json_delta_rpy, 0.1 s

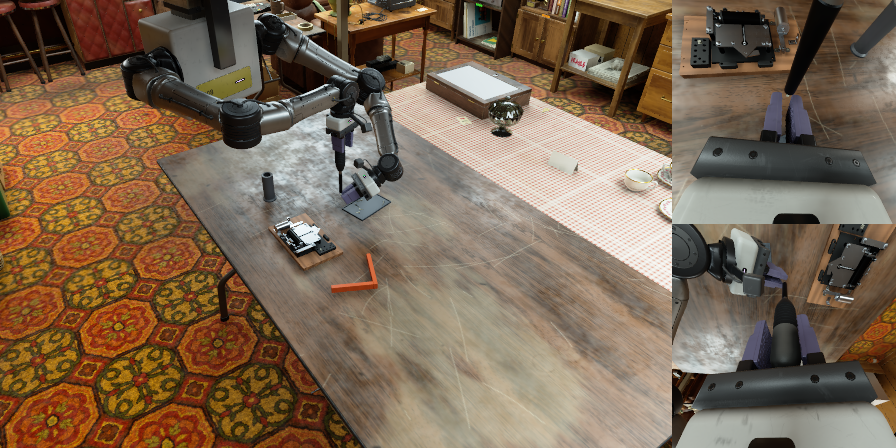R 459 131 283, 0 0 -100, 10 -99 0, 32. L 458 144 84, -44 -77 -46, -86 50 -1, 10. Base. Camera 1413 -909 1083, -54 57 -62, 74 68 -2

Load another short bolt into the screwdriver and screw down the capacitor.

{"right": {"grip": 0.00}}
